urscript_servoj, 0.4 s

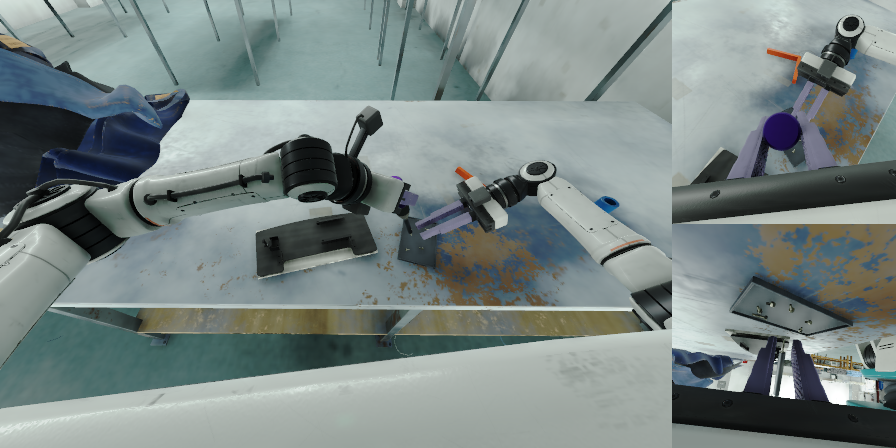R joints 30 51 -30 70 114 -90 84, 447 -268 50, -7 84 -53, -100 -9 0, 22. L joints 72 14 -80 109 48 -56 54, 446 -176 189, 36 -69 -63, -74 -62 26, 37. Torso joints 329. Base. Head -6 54. Camera 143 -8 529, 58 -6 -81, -10 -99 0
servoj([0.5319, 0.8876, -0.5222, 1.2134, 1.9915, -1.5756, 1.4604]) # right
rq_move(212) # right
servoj([1.2494, 0.2486, -1.3893, 1.8976, 0.8308, -0.9858, 0.9504]) # left
rq_move(181) # left
set_torso([0.329])
set_base([0.000, 0.000, 0.0000])
set_head([-0.1049, 0.9417])

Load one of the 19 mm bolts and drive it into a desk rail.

servoj([0.5336, 0.8855, -0.5234, 1.2141, 1.9899, -1.5743, 1.4628]) # right
servoj([1.3394, 0.2608, -1.3314, 1.9096, 0.9527, -1.0768, 0.9311]) # left
rq_move(253) # left
set_base([0.000, 0.000, 0.0002])
